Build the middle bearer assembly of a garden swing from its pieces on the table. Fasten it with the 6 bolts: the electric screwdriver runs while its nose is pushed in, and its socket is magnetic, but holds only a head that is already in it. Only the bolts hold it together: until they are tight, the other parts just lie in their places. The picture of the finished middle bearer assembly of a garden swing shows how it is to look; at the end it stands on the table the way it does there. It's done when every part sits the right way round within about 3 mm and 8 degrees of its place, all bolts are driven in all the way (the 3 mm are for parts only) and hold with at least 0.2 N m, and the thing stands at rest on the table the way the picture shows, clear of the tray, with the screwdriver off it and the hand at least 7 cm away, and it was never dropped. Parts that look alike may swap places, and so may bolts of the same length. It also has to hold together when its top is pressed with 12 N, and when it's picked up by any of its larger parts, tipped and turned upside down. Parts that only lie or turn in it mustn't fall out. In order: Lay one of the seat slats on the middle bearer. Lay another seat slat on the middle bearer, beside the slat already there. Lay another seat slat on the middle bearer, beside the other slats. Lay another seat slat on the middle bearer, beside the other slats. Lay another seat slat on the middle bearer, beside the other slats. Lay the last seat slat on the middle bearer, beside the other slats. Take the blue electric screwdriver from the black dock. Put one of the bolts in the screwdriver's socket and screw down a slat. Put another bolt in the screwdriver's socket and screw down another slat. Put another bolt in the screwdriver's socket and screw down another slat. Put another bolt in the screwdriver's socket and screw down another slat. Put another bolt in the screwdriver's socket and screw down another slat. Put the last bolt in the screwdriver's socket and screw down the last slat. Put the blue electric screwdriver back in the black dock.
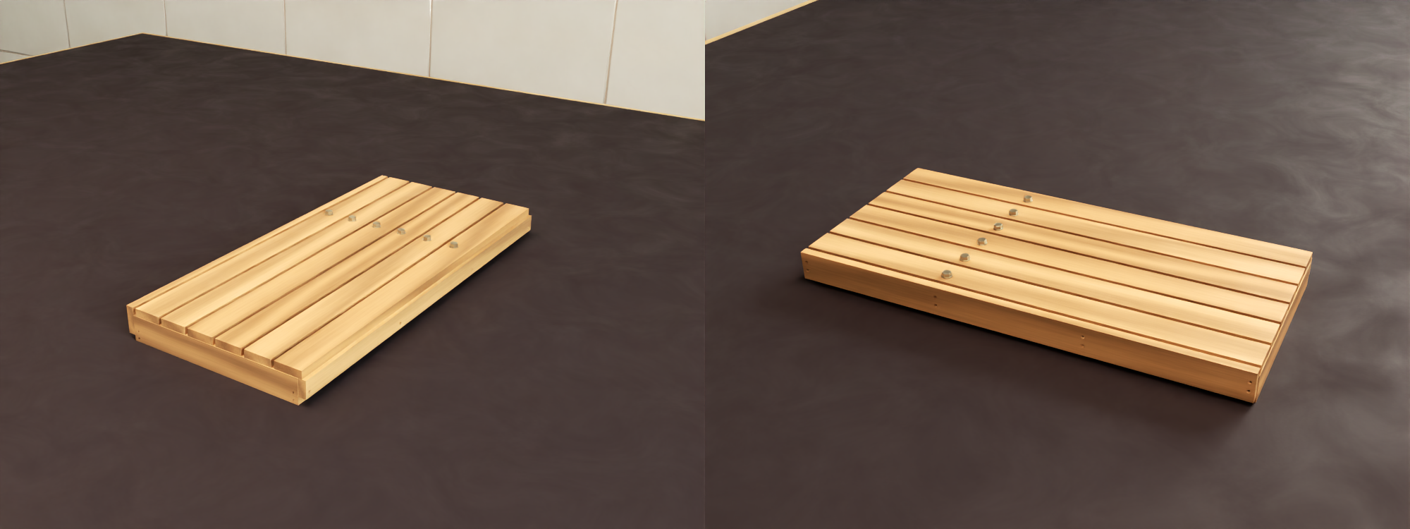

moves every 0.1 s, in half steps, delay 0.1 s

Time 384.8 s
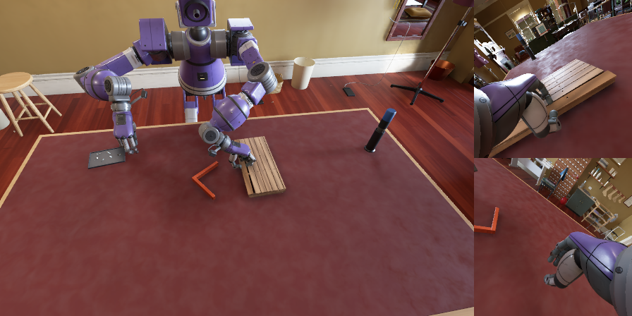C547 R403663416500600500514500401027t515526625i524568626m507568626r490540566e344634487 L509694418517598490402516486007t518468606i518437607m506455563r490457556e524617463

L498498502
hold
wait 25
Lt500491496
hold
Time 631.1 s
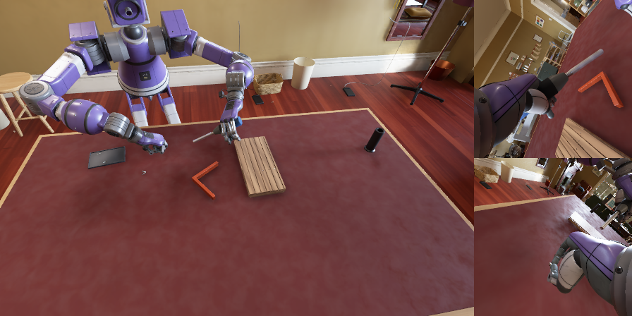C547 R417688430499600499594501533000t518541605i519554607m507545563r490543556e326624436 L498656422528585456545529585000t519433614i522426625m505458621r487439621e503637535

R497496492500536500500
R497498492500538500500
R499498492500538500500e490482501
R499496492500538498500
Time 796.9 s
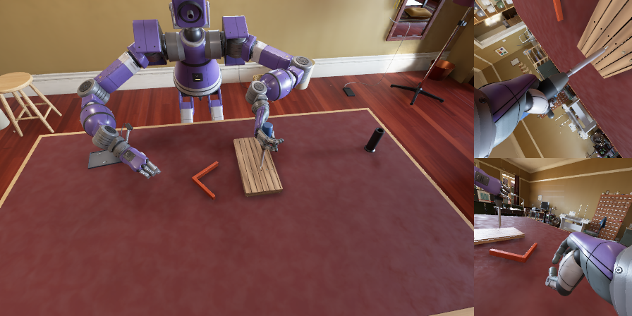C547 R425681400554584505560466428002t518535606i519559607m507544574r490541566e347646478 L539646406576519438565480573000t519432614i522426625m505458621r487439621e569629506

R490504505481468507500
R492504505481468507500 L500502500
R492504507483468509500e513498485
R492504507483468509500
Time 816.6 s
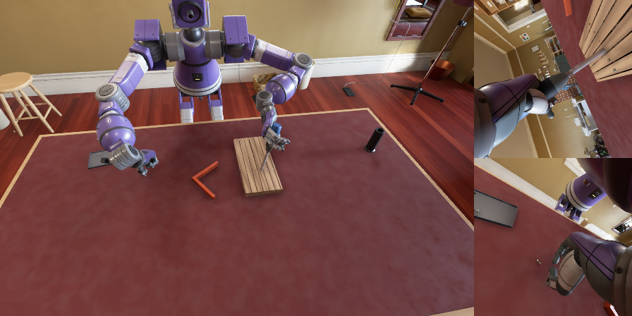C547 R411692410500600500515500599002t518535606i519559607m507544574r490541566e382633450 L547656415572521434565513575000t519433615i521426625m505457621r487439621e573632522

L507490512491500511500
L488482499501500510500
L461486487509502513500
L436496479513504519500e489508455
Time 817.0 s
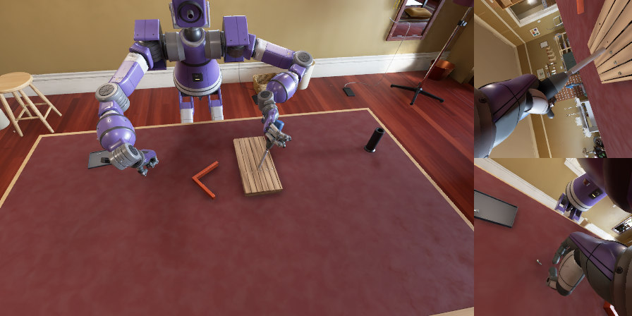C547 R411692410500600500515500599002t518535606i519559607m507544574r490541566e382633450 L546654417570524433564522574000t519433615i521426625m505457621r487439621e574632526

L418500474518506525500
L410502473520508527500i500510498
L408506473520508527500
L408506471518508527500t503476482i500510499e469512428
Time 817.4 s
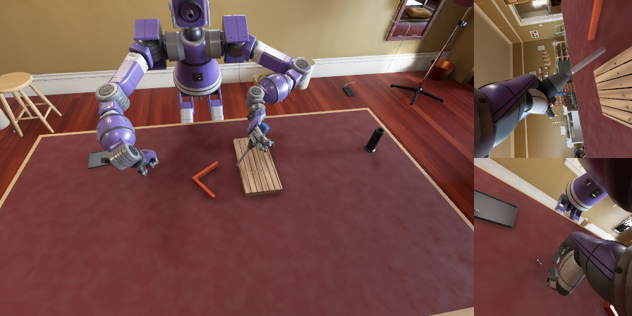C547 R411692410500600500515500599002t518535606i519559607m507544574r490541566e382633450 L528656411561544434563523574000t519433615i522426625m505457621r487439621e570635514

L408504471518508527500i500509499
L405504469520508529500
L412508470518508529500t503475481
L416512472518508527500e458506445
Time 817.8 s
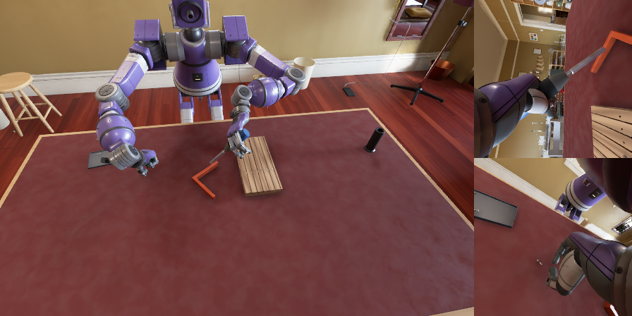C547 R411692410500600500515500599002t518535606i519559607m507544574r490541566e382633450 L507658404546564439562525574000t519433615i522426625m505457621r487439621e562638498

L416512472518508527500
L416508474516508527500
L422504478514508525500t503475480
L436500481512508521500e465500466
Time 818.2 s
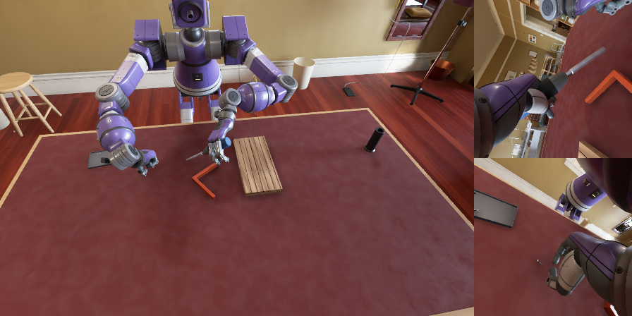C547 R411692410500600500515500599002t518535606i519559607m507544574r490541566e382633450 L487662399529579446562528574000t519433615i522426625m505457621r487439621e551640486

L453500485507506516500
L473500492505502508500t503476481
L490500499502502504500
L500498500
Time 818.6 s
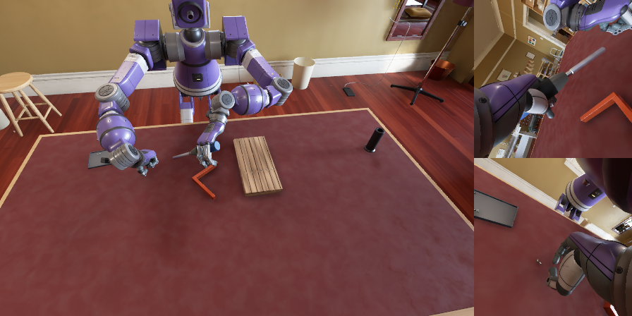C547 R411692410500600500515500599002t518535606i519559607m507544574r490541566e382633450 L478662396520584450561529573000t519433615i522426625m505457621r487439621e545641480

hold
hold
hold
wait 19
R494502502500502500500
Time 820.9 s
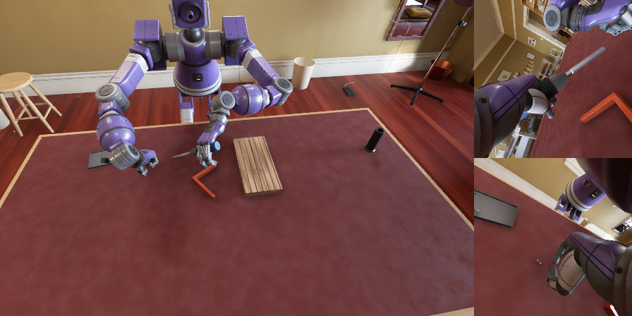C547 R411692410500600500515500599002t518535606i519559607m507544574r490541566e382633450 L478662396520584450562529573000t519433615i522426625m505457621r487439621e545641480

R486508507500504500500
R479516512500506498500
R475524516500508498500e465504515
R481526513500506500500
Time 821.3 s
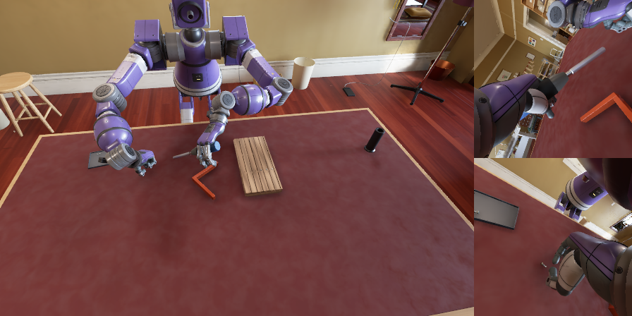C547 R407694412501600500518500598002t518535606i519559607m507544574r490541566e378634451 L478662396520584449562529573000t519433615i522426625m505457621r487439621e545641480

R490524505500504500500
R498520500
R500516500
R500512500
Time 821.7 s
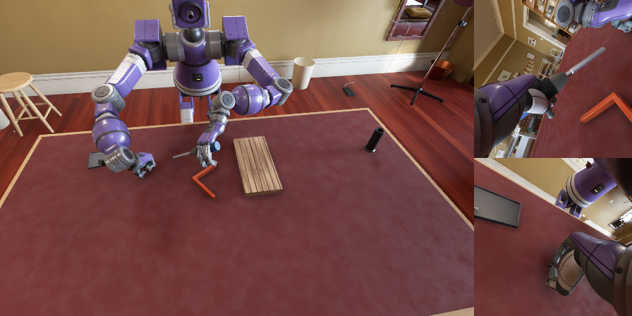C547 R405699413501600500521500598002t518535606i519559607m507544574r490541566e376636453 L478662396520584450562529573000t519433615i522426625m505457621r487439621e545641480

R500510500
R500510500i499500501
Ri500501501
R500510500t500503499i500499500m500499499r500500499
Rt500505498i500497499m500500497r500500497
Rt500506498i500495499
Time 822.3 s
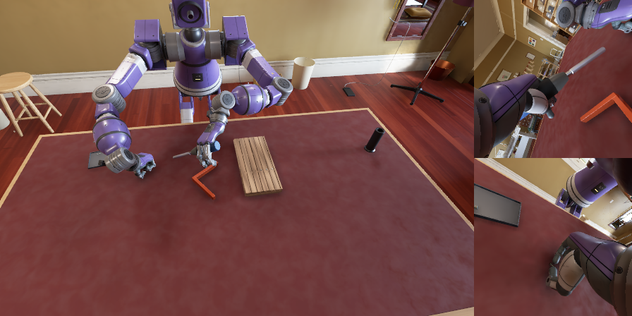C547 R406700413501600500521500598002t518535605i519560606m507544574r490541566e376636452 L478662396520584449562529573000t519433615i522426625m505457621r487439621e545641480

Rm500500497r500500497
Rm500500497r500500497
Rm500500497
Rt500501500m500500497r500500497
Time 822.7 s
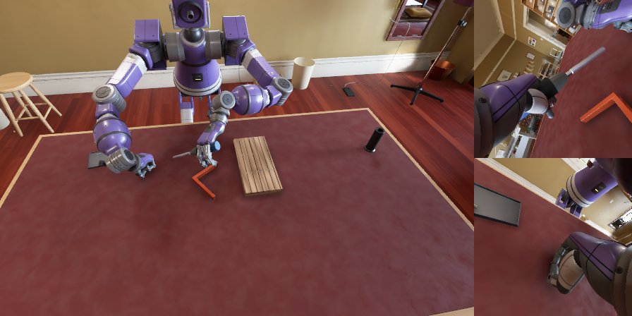C547 R406700413501600500521500598000t518540604i519556604m507544570r490541562e376636452 L478662396520584449562529573000t519433615i522426625m505457621r487439621e545641480

Rt500502500i500498501m500500497
Rm500500497r500501497
Rm500500497
Rm500500497r500501498
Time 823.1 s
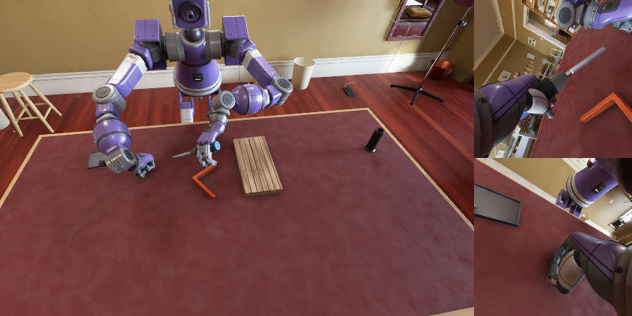C547 R406700413501600500521500598000t518541604i519556605m507544566r490541558e376636452 L478662396520584449562529573000t519433615i522426625m505457621r487439621e545641480

Rt500502499m500501498r500501498
R500504500t500503499i500497500
hold
Rm500500499
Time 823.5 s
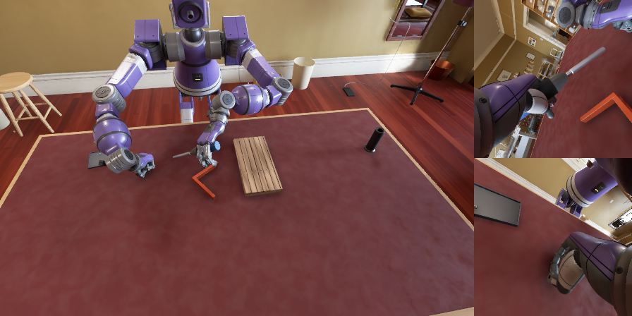C547 R406700413501600500521500598000t518541604i519555605m507545563r490542556e376636453 L478662396520584449562529573000t519433615i522426625m505457621r487439621e545641480

hold
hold
R500502500
R500500500
R500496502t501504498
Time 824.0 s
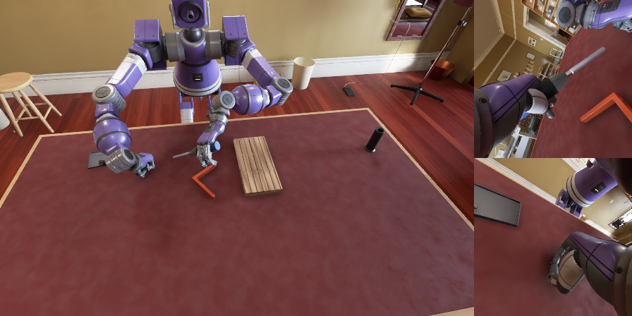C547 R406700413501600500521500598000t518541605i519555605m507545562r490543556e376636453 L478662396520584449562529573000t519433615i522426625m505457621r487439621e545641480

R500492502i501497500
R500486500
R500480500i500496499
R500478500t500505497i500496499
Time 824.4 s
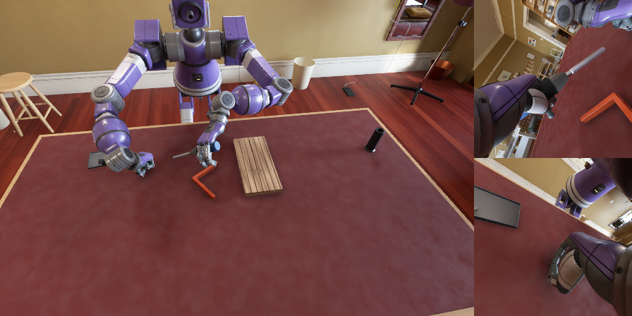C547 R406698413501600500521500598000t518540605i520554606m507545562r490543556e375636453 L478662396520584450562529573000t519433615i522426625m505457621r487439621e545641480

R500476500
R500484500t500506497
hold
Rr500501500 Lt503475480
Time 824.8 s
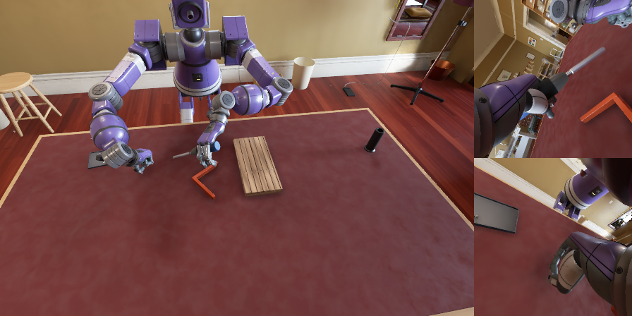C547 R406694413501600499521500598000t518541605i519553606m507545562r490543556e374634453 L478662396520584449562529573000t519433615i522426625m505457621r487439621e545641480

R500500500i501497499
hold
hold
hold
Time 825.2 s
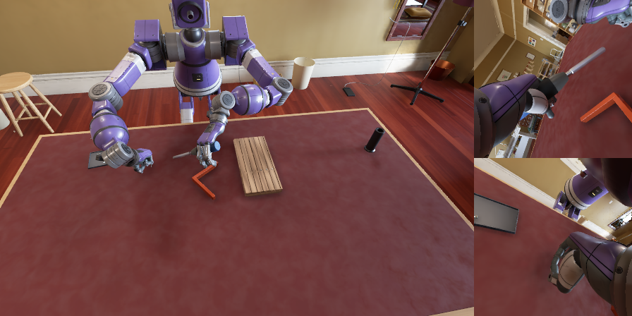C547 R406694413501600500521500598000t518542605i520553606m507545562r490543556e374634453 L478662396520584450562529573000t519432615i522426625m505457621r487439621e545641480

hold
hold
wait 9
Rt501502499i500498499m500500502r500499502
Rt500497500i499502500m499499506r500498506
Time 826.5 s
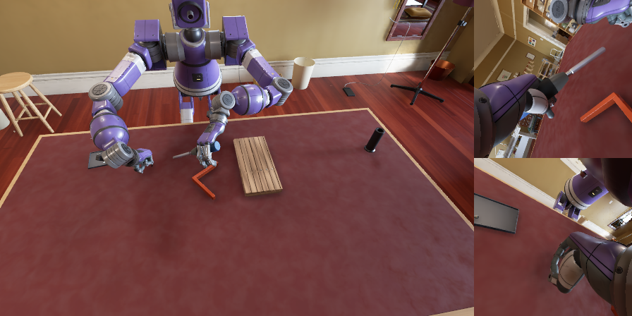C547 R406694413501600500521500598000t518542605i520553606m507545562r490543556e374634453 L478662396520584450562529573000t519432615i522426625m505457621r487439621e545641480

Rt500493501i499506501m500497508
Rt500493501i499506502m500499508r500497507
Rr500499505
Rm499501504
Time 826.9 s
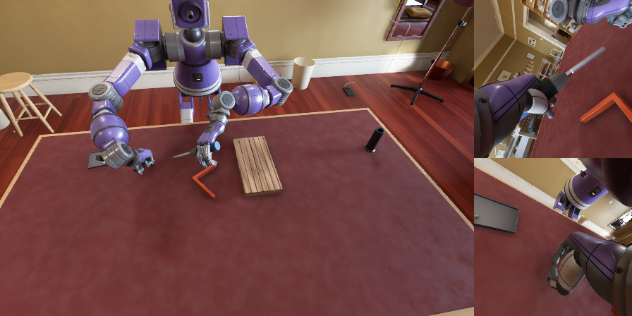C547 R406694413501600500521500598000t518535606i519559608m507543571r490540564e374634453 L478662396520584450562529573000t519432615i522426625m505457621r487439621e545641480

hold
Rr500500501
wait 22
L500498504
L499498518500496500500
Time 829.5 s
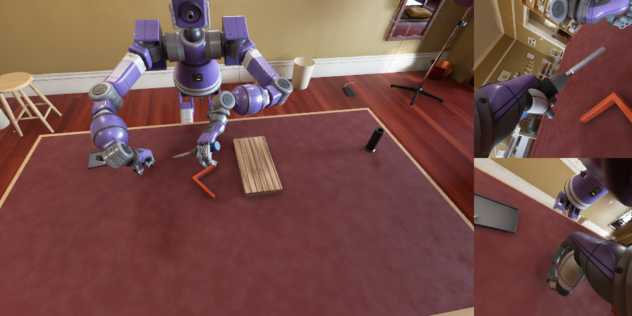C547 R406694413501600500521500598002t518534606i519559608m506543574r490540566e374634453 L478662396520584450562529573000t519432615i522426625m505457621r487439621e545641480

L499498534500492500500
L494494557500488502500
L492492575500482502500
L490488587500480500500m500507496
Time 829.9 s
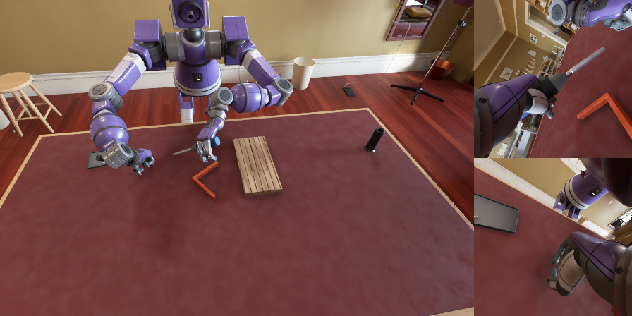C547 R406694413501600500521500598002t518534606i519559608m506543574r490540566e374634453 L478662404522584450558530576000t519432615i522426625m505457621r487439621e546643482

L491486593498480498500e494510500
L494488587498480498500
R500496500 L496492575500484500500m500506497
R500482500e496484498 L494494557500488500500
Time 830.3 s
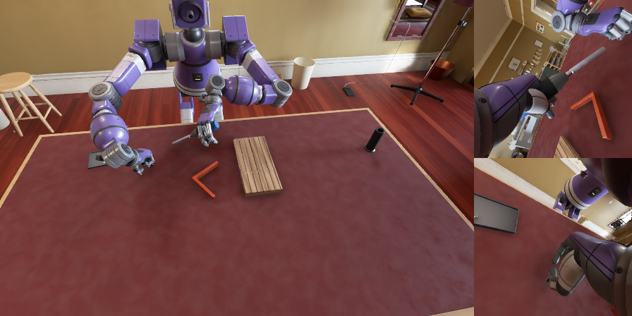C547 R406693413501600500521500598002t518534606i519559608m506543574r490540566e374634453 L477659423529583452546532583000t519432615i522426625m505458621r487439621e545646483

R498462498500504500500 L497496536502492500500
R496440496500512500500e484462499 L497498516502496500500
R496424494500520500500e478450500
R495418492500528500500
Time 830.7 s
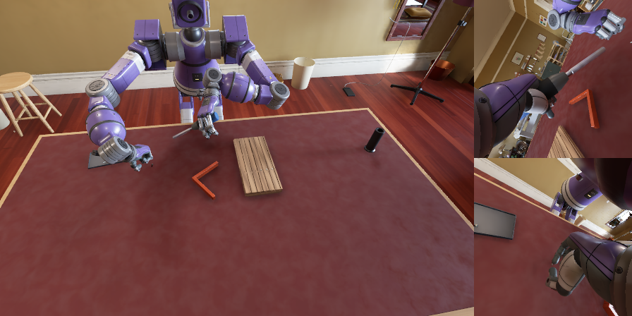C547 R405686413501600500525500597002t518534606i519559608m506543574r490540566e372629452 L476658432532583454541532586000t519432615i522426625m505458621r487439621e543647482

R495426492500528500500
R498442494500522500500
R498468496502512500500
R498486498
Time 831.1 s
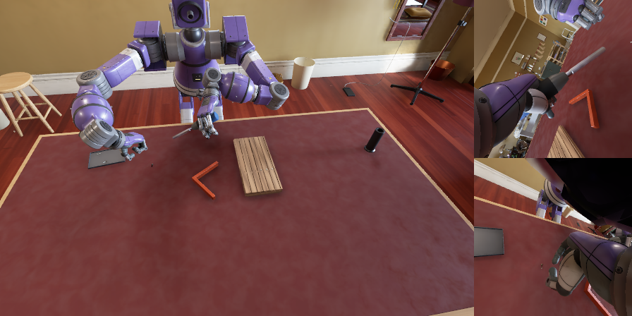C547 R404670411500600499543501590002t518534606i519559608m506543574r490540566e368621453 L476658432532583454540532586000t519432615i522426625m505458621r487439621e543648482

R500496500500502500500
hold
hold
hold
